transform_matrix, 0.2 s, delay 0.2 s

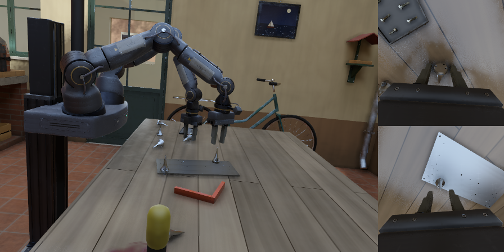R 600 -101 102, -2 -1 -100, -76 -65 2, 39. L 480 215 17, 0 0 -100, 81 -59 0, 46. Base. Camera 498 -1214 415, -2 97 -23, 99 4 9
right matrix: 0.655 -0.756 -0.022 0.600 -0.756 -0.655 -0.008 -0.101 -0.008 0.022 -1.000 0.102; gripper: 0.039
left matrix: 0.593 0.805 -0.001 0.480 0.805 -0.593 0.001 0.215 0.000 -0.001 -1.000 0.017; gripper: 0.046
base: 0.000 0.000 0.000

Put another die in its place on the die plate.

right matrix: 0.655 -0.755 -0.023 0.601 -0.756 -0.655 -0.008 -0.101 -0.009 0.023 -1.000 0.102
left matrix: 0.592 0.806 -0.001 0.480 0.806 -0.592 0.001 0.215 0.000 -0.001 -1.000 0.017; gripper: 0.006
